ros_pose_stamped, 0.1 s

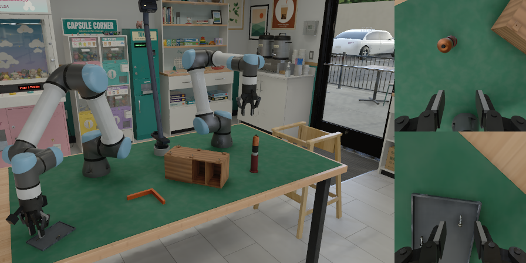R 539 -751 44, 0 -1 -100, -78 -63 0, 36. L 431 319 331, 0 -1 -100, -34 -94 0, 40. Camera 1676 -737 758, -81 48 -32, 51 86 0
right_pose: {position: {x: 0.5392, y: -0.7514, z: 0.0445}, orientation: {x: 0.903, y: -0.431, z: 0.002, w: 0.002}}
right_gripper: {position: 0.0364}
left_pose: {position: {x: 0.4313, y: 0.3188, z: 0.3313}, orientation: {x: 0.985, y: -0.172, z: 0.001, w: 0.002}}
left_gripper: {position: 0.0401}

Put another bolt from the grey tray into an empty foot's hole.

right_pose: {position: {x: 0.5390, y: -0.7515, z: 0.0445}, orientation: {x: 0.903, y: -0.431, z: 0.002, w: 0.002}}
left_pose: {position: {x: 0.4311, y: 0.3189, z: 0.3313}, orientation: {x: 0.985, y: -0.172, z: 0.002, w: 0.002}}
